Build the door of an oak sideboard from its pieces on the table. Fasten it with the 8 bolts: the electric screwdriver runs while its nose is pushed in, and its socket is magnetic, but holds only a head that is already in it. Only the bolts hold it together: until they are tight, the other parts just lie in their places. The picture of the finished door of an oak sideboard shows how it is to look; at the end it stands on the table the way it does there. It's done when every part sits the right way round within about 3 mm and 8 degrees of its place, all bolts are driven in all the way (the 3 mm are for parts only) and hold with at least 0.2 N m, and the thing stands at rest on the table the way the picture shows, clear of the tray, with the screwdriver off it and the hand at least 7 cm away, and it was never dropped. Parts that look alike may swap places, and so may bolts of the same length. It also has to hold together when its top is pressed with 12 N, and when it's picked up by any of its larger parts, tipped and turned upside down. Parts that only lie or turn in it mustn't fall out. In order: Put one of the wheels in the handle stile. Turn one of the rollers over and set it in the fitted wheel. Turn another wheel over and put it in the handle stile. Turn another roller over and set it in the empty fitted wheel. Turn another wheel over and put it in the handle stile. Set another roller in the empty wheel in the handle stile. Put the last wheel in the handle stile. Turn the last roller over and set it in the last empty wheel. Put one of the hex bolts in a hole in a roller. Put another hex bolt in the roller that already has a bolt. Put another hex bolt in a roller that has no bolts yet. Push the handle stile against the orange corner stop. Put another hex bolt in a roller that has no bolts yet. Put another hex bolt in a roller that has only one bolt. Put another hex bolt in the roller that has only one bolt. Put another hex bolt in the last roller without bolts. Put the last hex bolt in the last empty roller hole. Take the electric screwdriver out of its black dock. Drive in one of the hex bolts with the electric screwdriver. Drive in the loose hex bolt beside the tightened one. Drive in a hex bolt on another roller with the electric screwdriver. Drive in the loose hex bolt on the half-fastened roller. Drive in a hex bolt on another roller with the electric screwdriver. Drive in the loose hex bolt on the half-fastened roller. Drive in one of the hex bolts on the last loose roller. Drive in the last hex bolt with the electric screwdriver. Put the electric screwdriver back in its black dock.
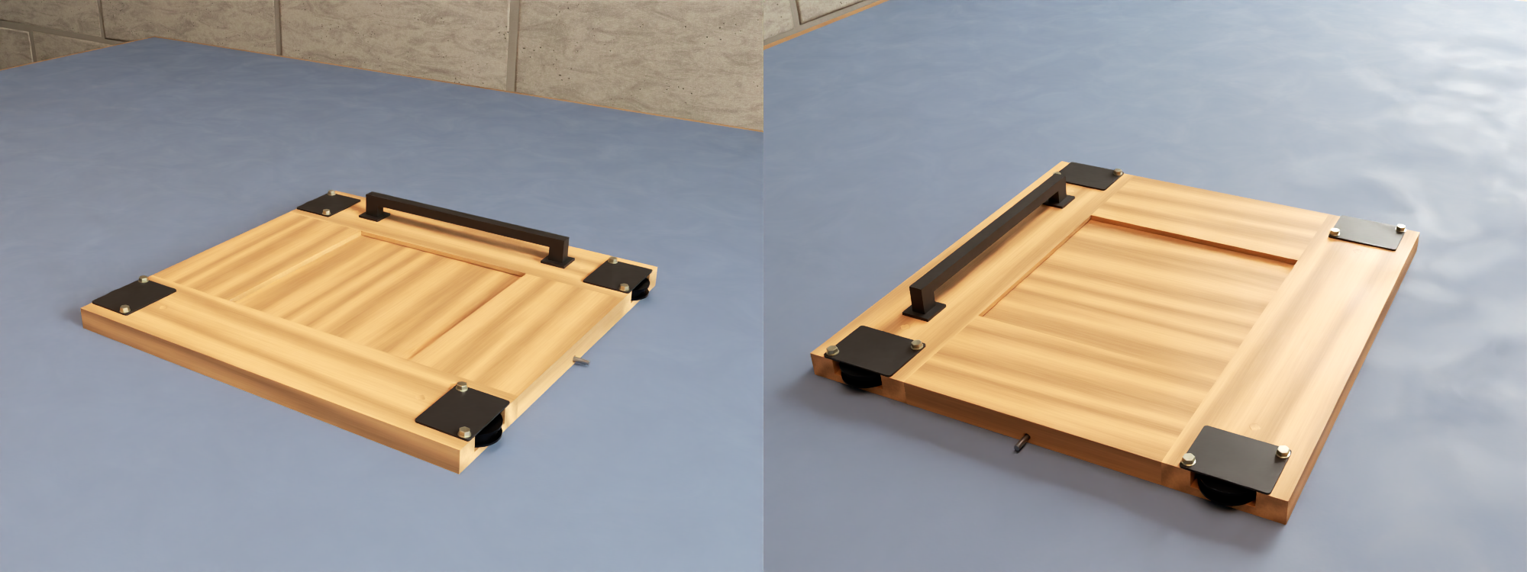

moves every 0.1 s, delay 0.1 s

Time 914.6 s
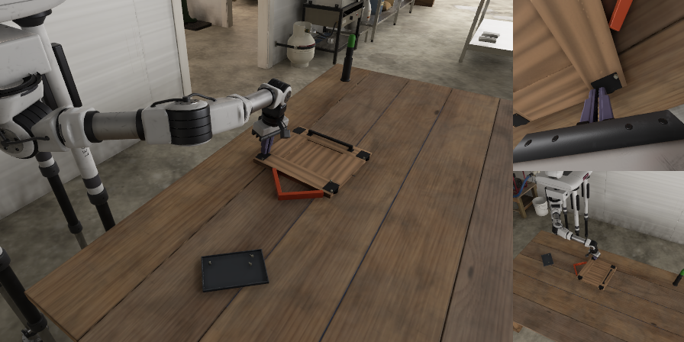C537 R509662493485598513432499427005e466590413

R500501502501463499500
R499501502501463500500
R499502502500464500500
R498502502500464500500
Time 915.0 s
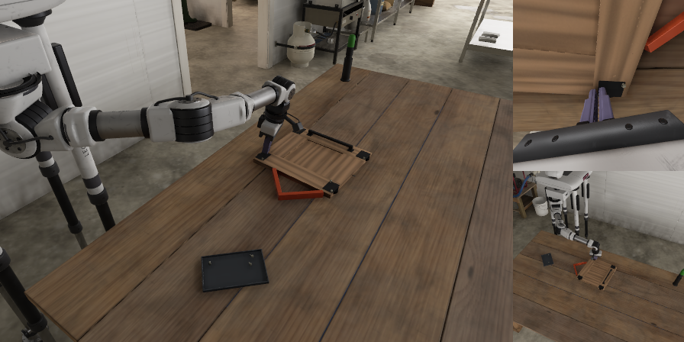C537 R509662493481598505471500404005e466592418

R498502501500463500500
R499502501500463501500
R499502501499463501500
R499502501500463500500
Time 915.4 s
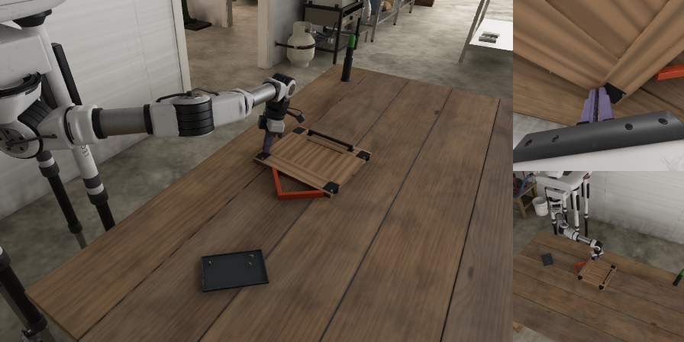C537 R509662494481598494529500404005e465593427

R499502501500463500500
R499502502500463500500
R500502502499463500500
R500502502500464500500
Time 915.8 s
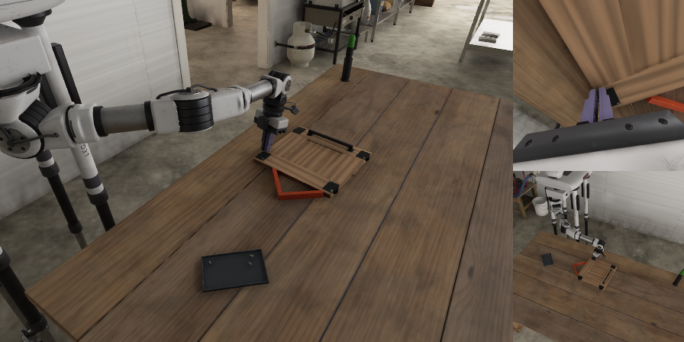C537 R509662494486598485573500432005e464592431

R499502503500464500500
R499502503501463500500
R498502502501463499500
R498502501501463500500
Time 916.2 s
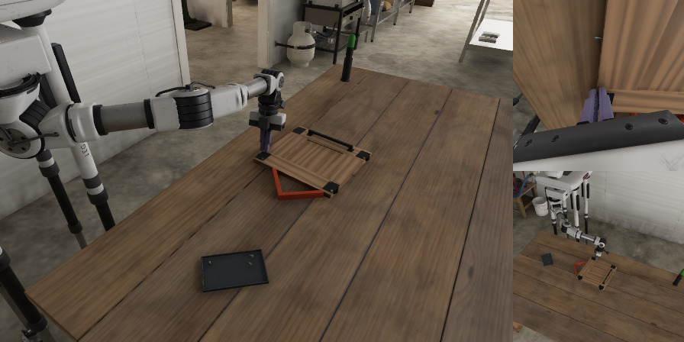C537 R508662495495598481597500477005e464591431

R498503501501463500500
R498503500501463500500
R498502500501463500500
R498502500500463500500
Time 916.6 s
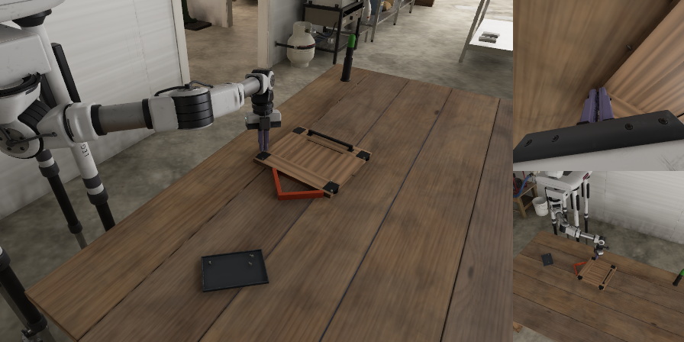C537 R508662495506598481596500529005e465589426

R498502500500464501500
R498502500500464501500
R498502500500463500500
R498502500501463500500
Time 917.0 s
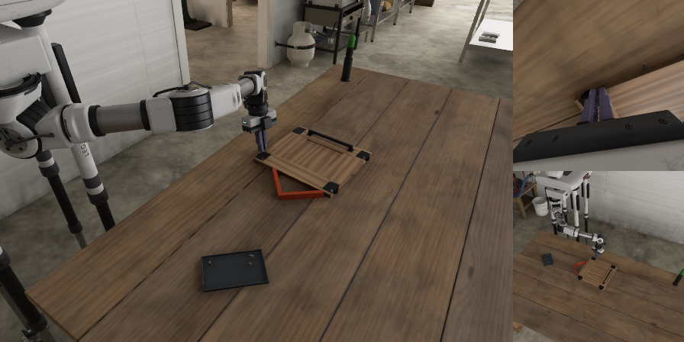C537 R507662494514598486568500573005e465587421

R499502500501463501500
R499502499500463501500
R499502499500463500500
R499502499500463500500
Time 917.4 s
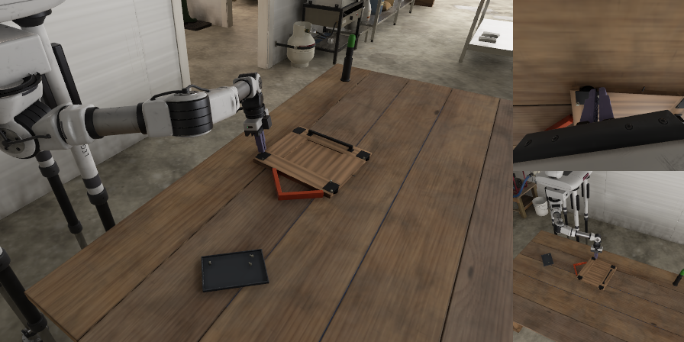C537 R507662494519598494529500596005e465587415

R499502499500463501500
R499502499500463501500
R499502499500463500500
R500502498500464500500
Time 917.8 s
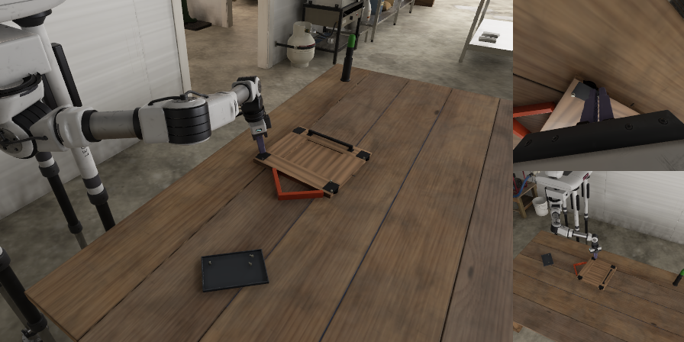C537 R507662493519598505471500596005e465587407

R500502498500464501500
R500502498500463501500
R500502498500463500500
R500502499500469500500
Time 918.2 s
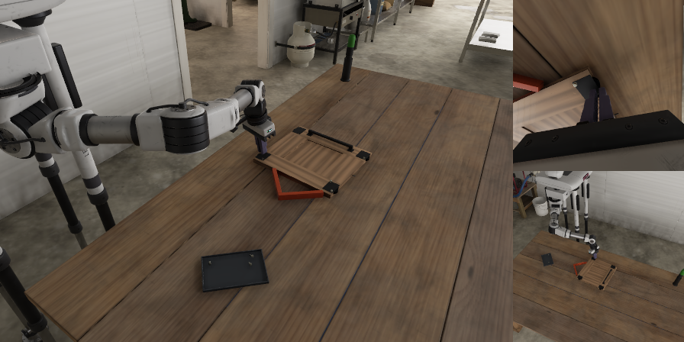C537 R507662492513598514427500568005e465590402

R500502499500482500500
hold
hold
hold
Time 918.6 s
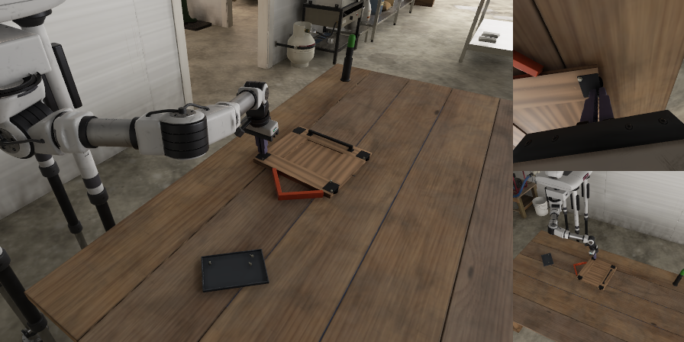C537 R507662492511598516417500556005e465591401

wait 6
R499501500
hold
hold
R499502499
R499502498
hold
R500502498499500501500
hold
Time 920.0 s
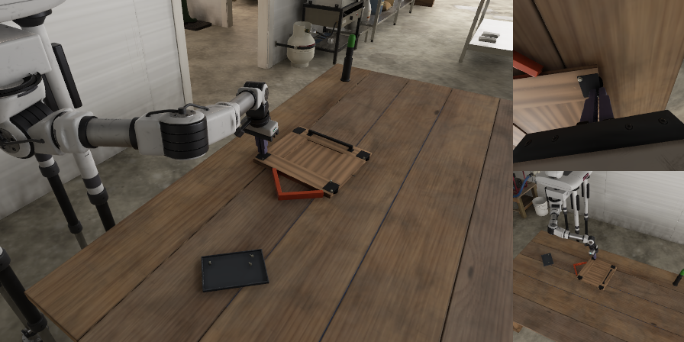C537 R507662492511598517417500556005e465591401

R500502499
hold
R501502500
R500501501
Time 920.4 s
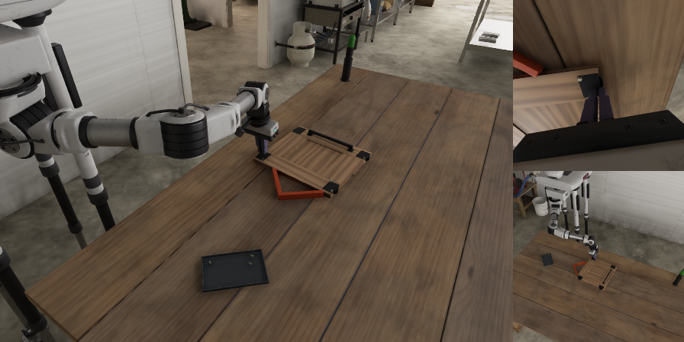C537 R507662492511598516417500556005e465591401

hold
hold
R499502501
R498502501
R498501500
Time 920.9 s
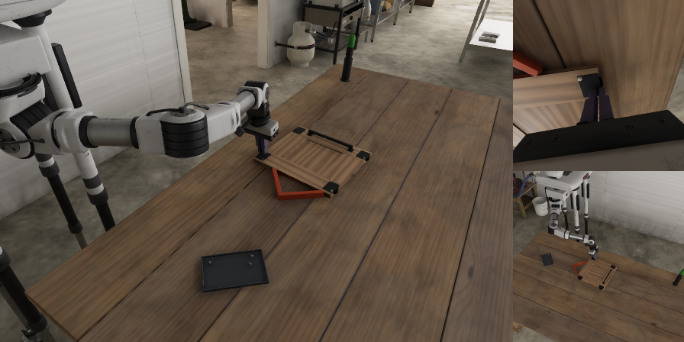C537 R507662492511598516417500556005e465590402

hold
R498501499
hold
R499502498
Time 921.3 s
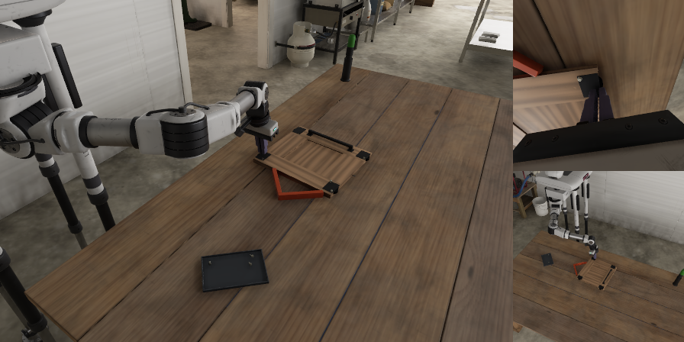C537 R507662492511598516417500556005e465590401

R499502499
R499502500
hold
hold
hold
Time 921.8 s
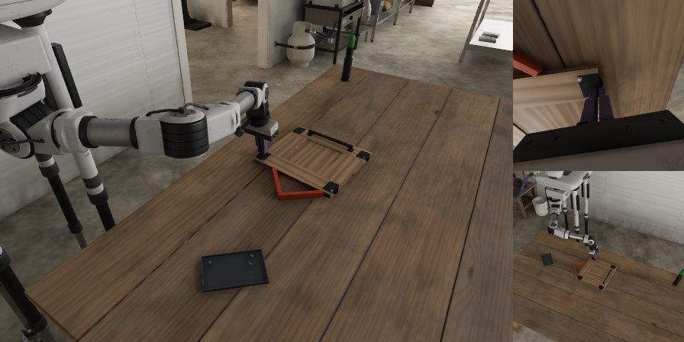C537 R507662492511598516417500556005e465590401

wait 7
R499500500
R499501499
hold
R499501500
hold
R498502500
hold
R498502499
hold
R499501499
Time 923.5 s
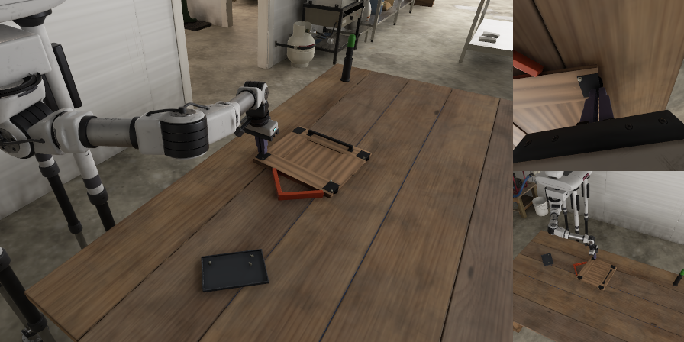C537 R507662492511598516417500556005e465590401

hold
R500501499
hold
hold
R500501500
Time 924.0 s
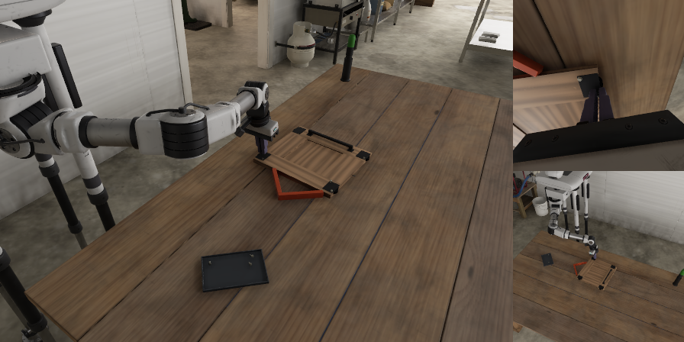C537 R507662492511598516417500556005e465590401

hold
R500502501
hold
R499502501
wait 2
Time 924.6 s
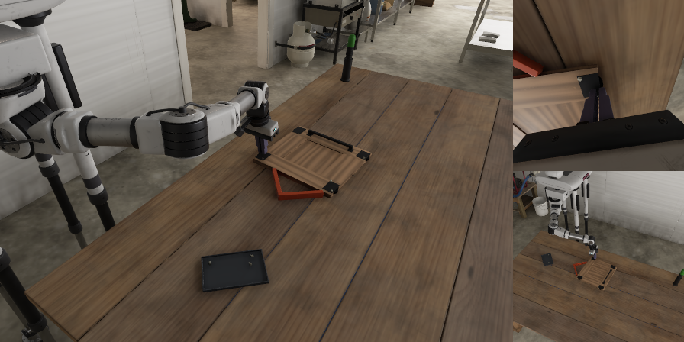C537 R507662492511598516417500556005e465590402

R499502500
hold
R500502500
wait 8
R499502501500504500500
R499502501500512500500
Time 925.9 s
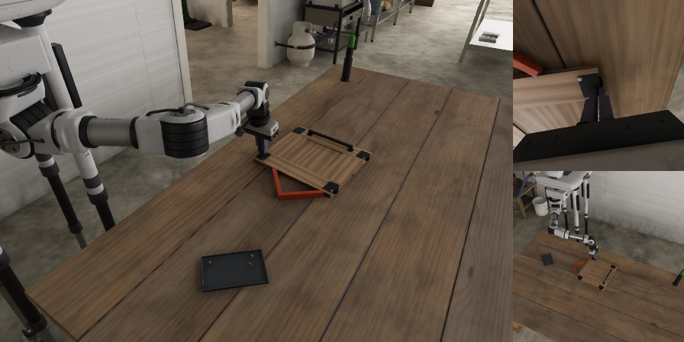C537 R507662492511598516418500557005e465590401

R499501501500518500500
R499501501500520501500
R499501501500520501500
R499501501500521500500
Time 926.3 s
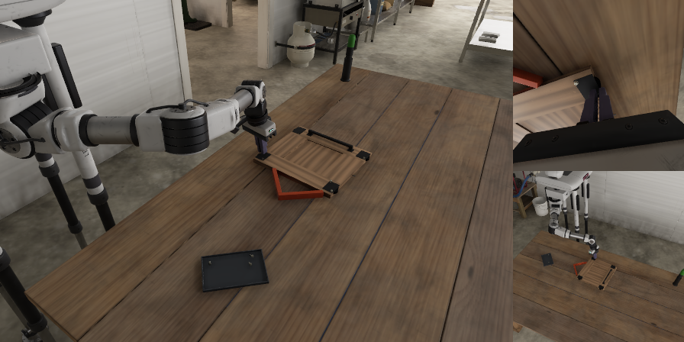C537 R507662493515598512436500577005e465589403

R499501502500521500500
R499501502500520500500
R499501502501520501500
R499501502501520500500
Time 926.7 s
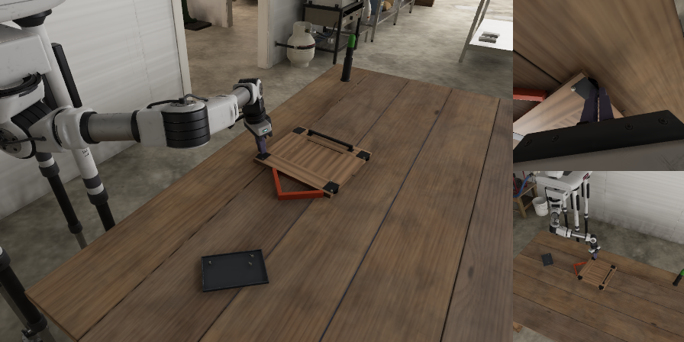C537 R507662493518598507461500592005e465587406

R499501502500520500500
R499501502500520500500
R499501502501520501500
R499502502501520501500
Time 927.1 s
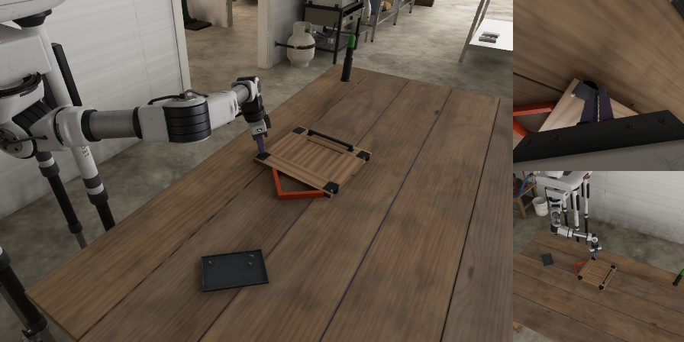C537 R507662493520598502489500599005e465586409

R499502502500520501500
R499502502500520501500
R500502502500520500500
R500502501501520500500
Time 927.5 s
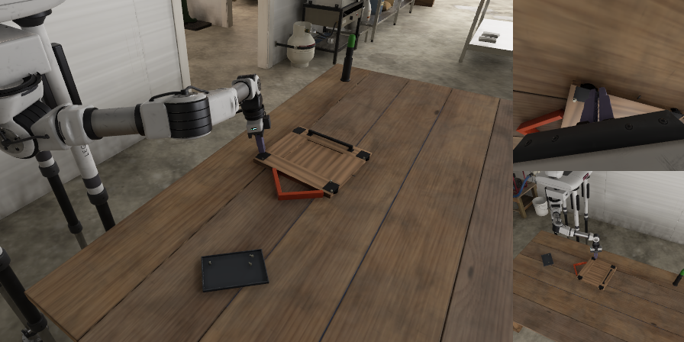C537 R507662494519598496517501598005e465586413

R500502501501520500500
R500502502501520501500
R500502502500520501500
R500501502500520500500
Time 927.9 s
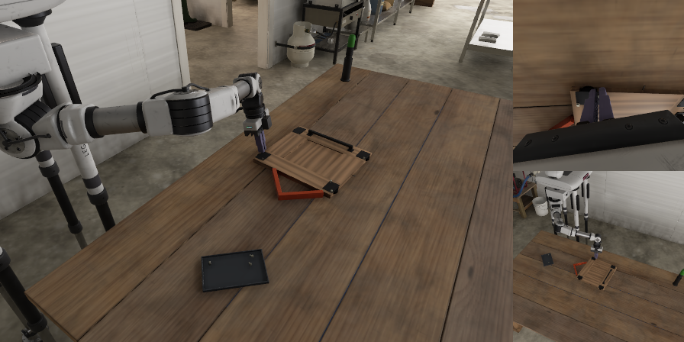C537 R507662494517598491544501590005e465586417

R500501502500520500500
R500501502501520500500
R500501502501520500500
R500501502501520500500
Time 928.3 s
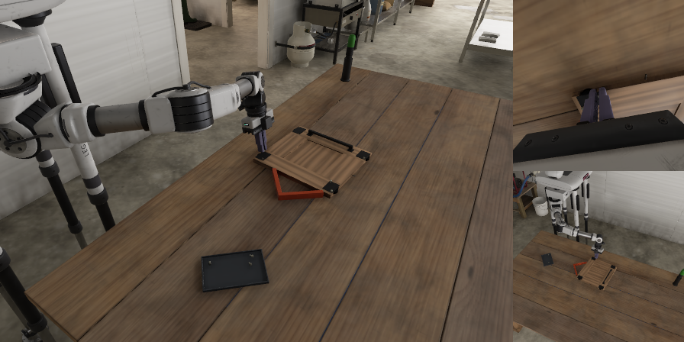C537 R507662494514598486568500573005e465587421

R500501502501520500500
R501502502501520500500
R501502502500520501500
R501502502500520501500
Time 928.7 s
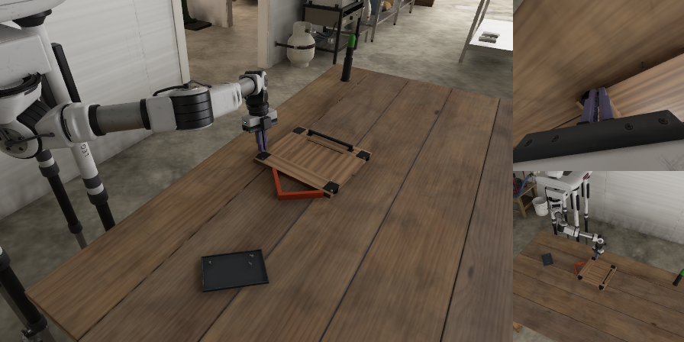C537 R507662495510598483586501551005e465588424

R501502502501521500500
R501502502501520499500
R501502502501520500500
R501502501501520500500
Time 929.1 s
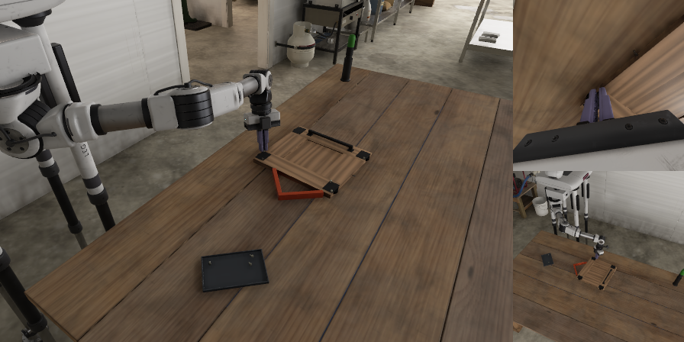C537 R508662495505598480597500524005e464589427

R501502501501520500500
R501502502501520500500
R501502502501520500500
R501502501501520500500
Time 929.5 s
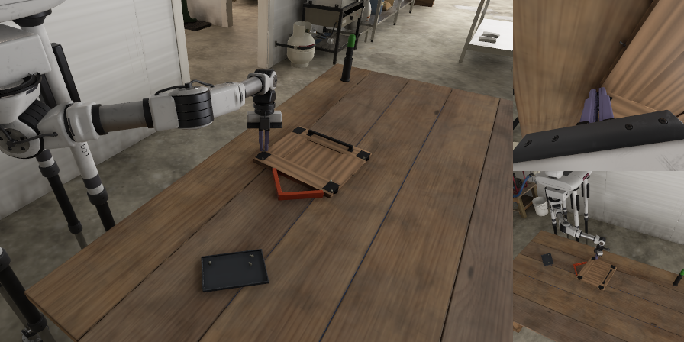C537 R508662495499598480600500496005e464590430

R501502501501520500500
R501501501500520500500
R501501501500520500500
R501501501501520499500
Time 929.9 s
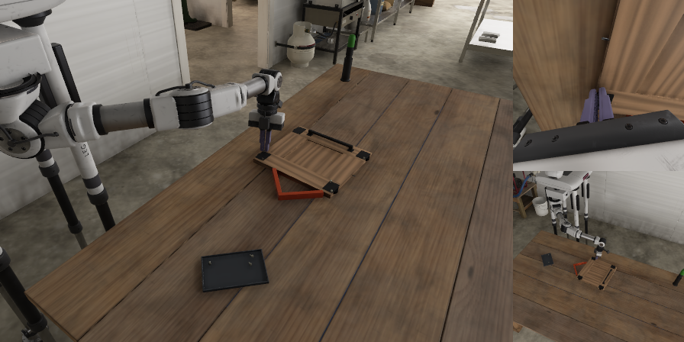C537 R508662495493598481595500468005e464591431

R501502501501521499500
R501502501501521500500
R501502501500520500500
R501502501500520500500
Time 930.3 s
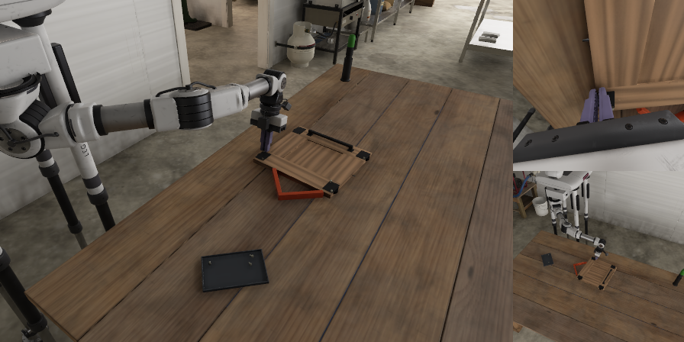C537 R509662494488598483581500442005e464592431

R501502500501520500500
R501502500501520500500
R501502500501520500500
R501502500500520500500
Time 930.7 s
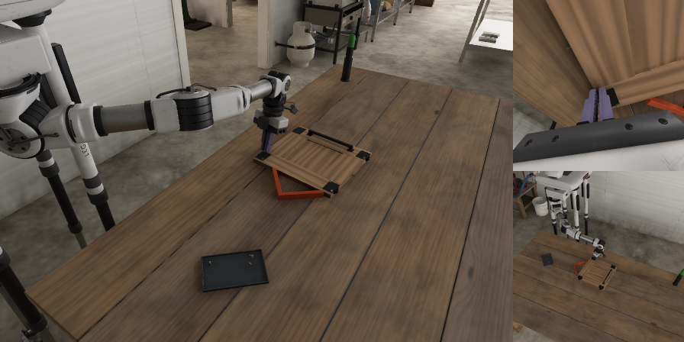C537 R509663494484598487562500421005e464592431

R501502500500520499500
R501502500500520499500
R501502500501521500500
R501502500501521500500
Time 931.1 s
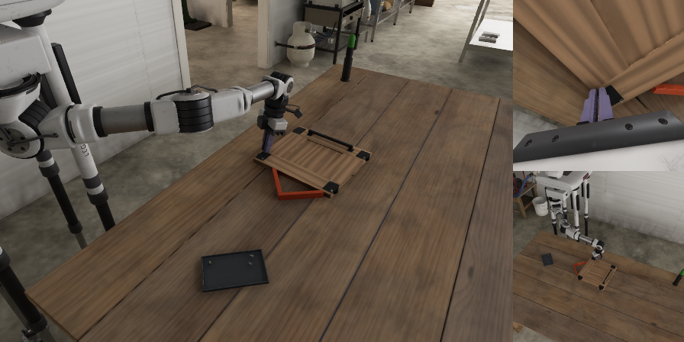C537 R509663494481598492537499407005e464593428

R501502500501520500500
R501502500500520499500
R501501500500520499500
R500501500500520500500
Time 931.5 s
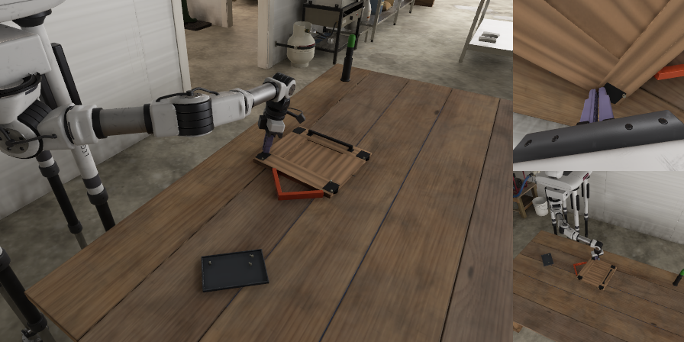C537 R509663494481598497513499401005e465593426

R500501500501520500500
R500501500501521500500
R500501500501521500500
R500501500500520500500
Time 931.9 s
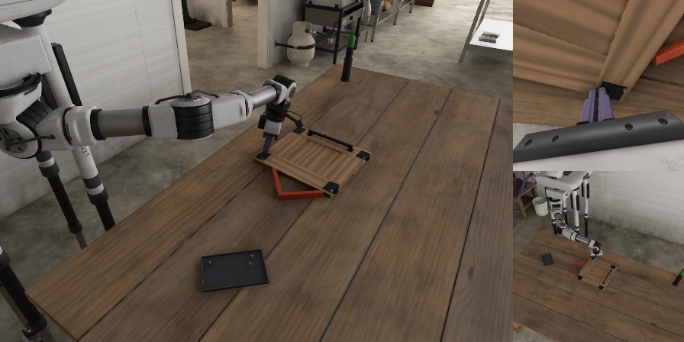C537 R509663493481598504480500402005e465592421

R500501500500520500500
R500501499500520500500
R500501499500520500500
R500501499500520500500
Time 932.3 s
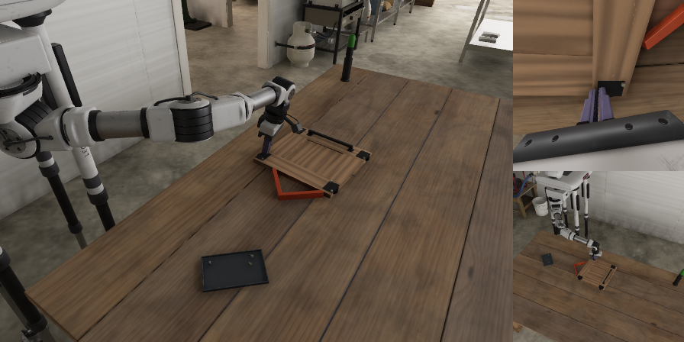C537 R509663493482598509454499411005e466591417

R500501499500521500500
R499501499500521500500
R499501499500520500500
R499501499500520500500
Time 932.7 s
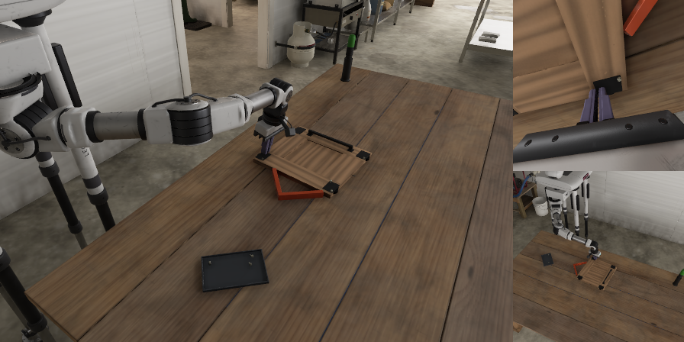C537 R509663492485598513432500426005e466590413

R499502499500520500500
R499502499500520500500
R499502499500520500500
R499502499500520501500
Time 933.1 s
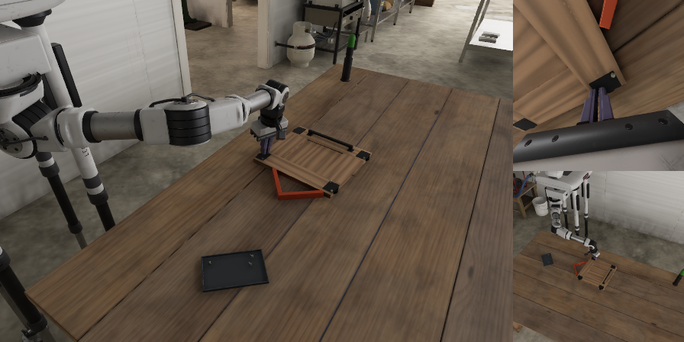C537 R509663492490598517414500449005e465588409

R499501499499520501500
R499501500499520500500
R498501500499520500500
R498501500500519500500
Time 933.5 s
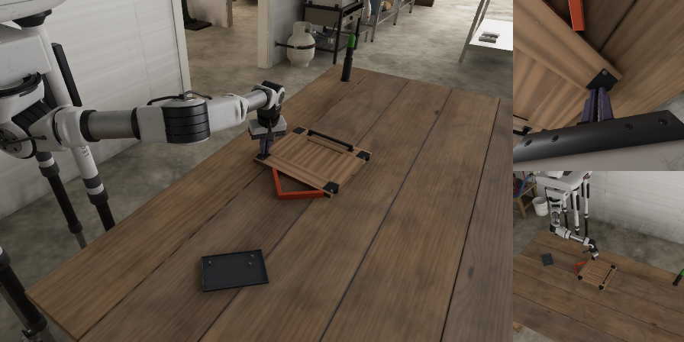C537 R508663492496598518402500479005e465585406

R498501500500519501500e499497495
R498501500500520501500
R498501500500516500500
R499501500500508500500
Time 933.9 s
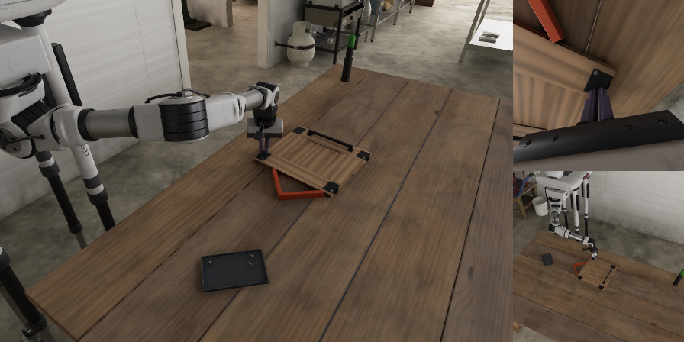C537 R508663492501598519400500505005e464583404

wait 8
R499500501
hold
R499499500
R499498500
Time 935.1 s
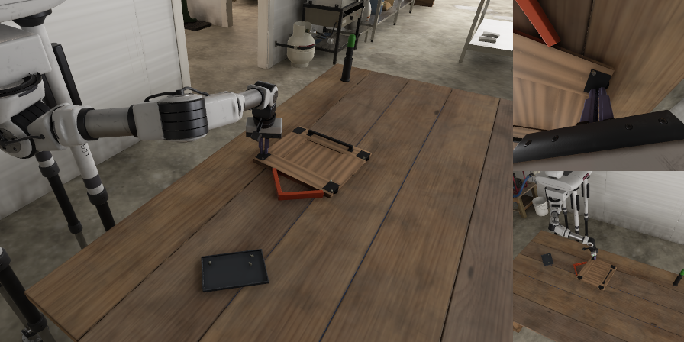C537 R508663492501598519400500507005e464583404

hold
hold
hold
hold
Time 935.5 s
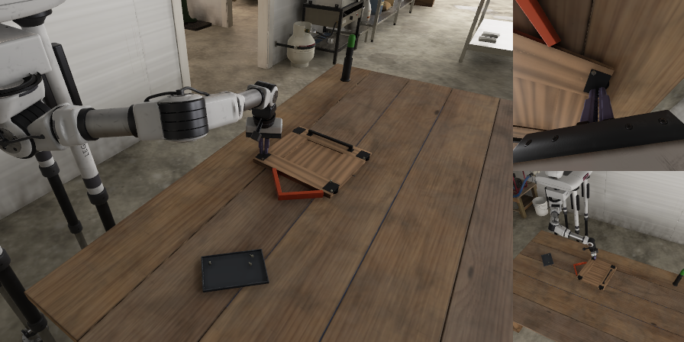C537 R508663492501598519400500507005e464583404

hold
hold
hold
hold
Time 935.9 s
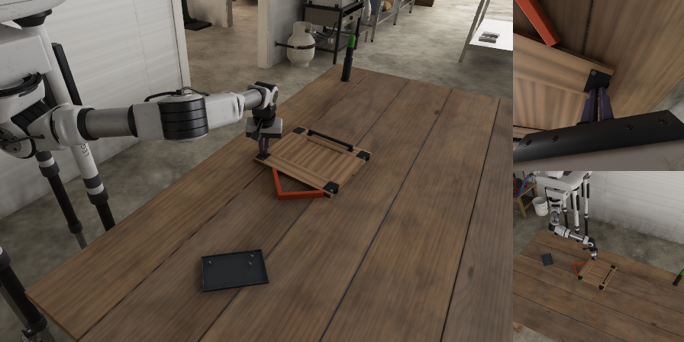C537 R508663492501598519400500507005e464583404

hold
R499499500
R499500500
hold
R499501501500499500514
R499501501500499500507
hold
R500501500500500501500
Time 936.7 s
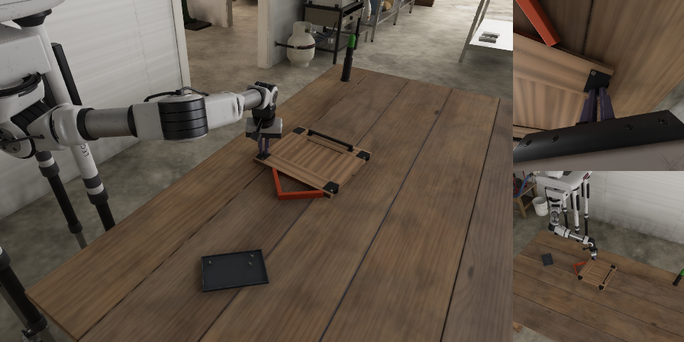C537 R508663492501598519400500507012e464583404

hold
hold
hold
R500500500
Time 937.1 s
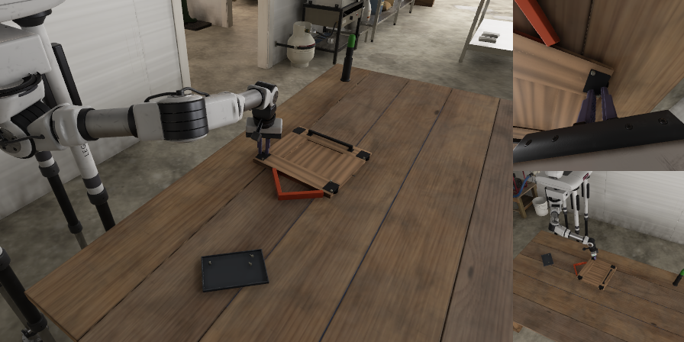C537 R508663492501598519400499507012e464583404

hold
hold
hold
hold
